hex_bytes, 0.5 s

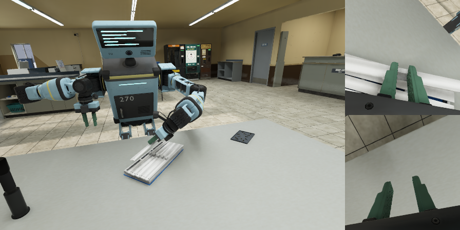R -456 323 849, 0 100 1, 100 0 8, 34. L -117 383 743, -68 66 32, 43 0 90, 17. Base. Camera 474, -1 32 95, 100 4 0

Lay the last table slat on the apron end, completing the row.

800800800800800800B127C170994A76799387EFFF800800800
